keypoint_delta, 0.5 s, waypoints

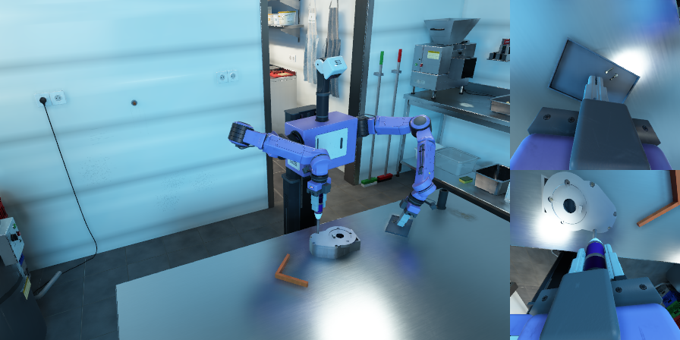R 225 764 1232, 0 100 0, -76 0 -65, 35. L 628 944 1342, -33 94 8, 25 1 97, 2. Base. Camera 964, -2 43 90, 100 5 0

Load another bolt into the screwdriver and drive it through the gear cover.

R500505499492499496507499509 L482467501513506480523507488 B500500500
